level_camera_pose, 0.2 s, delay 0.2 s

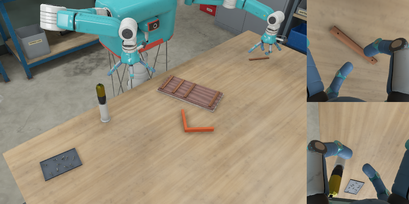R -95 683 917, 0 100 1, 12 0 -99, 26, tips 0 -20 111, 96 0 109, 0 20 112, -96 0 108. L 666 846 1357, -1 100 0, 13 0 -99, 27, tips 0 21 111, 96 0 109, 0 -20 111, -96 0 108. Base. Camera 903, 0 68 73, 100 0 0
R476671479500600501512500401026t500500500i500500500m500500500r500500500 L667711589499600500513500401027t500500500i500500500m500500500r500500500 B500500500

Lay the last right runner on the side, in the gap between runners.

R476671479500600501512501401027r500500501 L669714590500600500516500401028t500501500
